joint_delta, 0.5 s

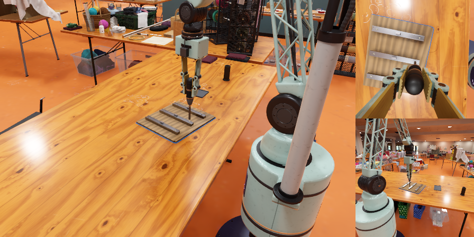R joints 17 12 135 0 33 84, 480 -138 194, 0 0 -100, -98 19 0, 35. Torso joints 5. Base. Camera -7 943 728, 39 -77 -50, -89 -46 1

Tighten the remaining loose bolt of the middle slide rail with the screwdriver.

R500505504499491502465
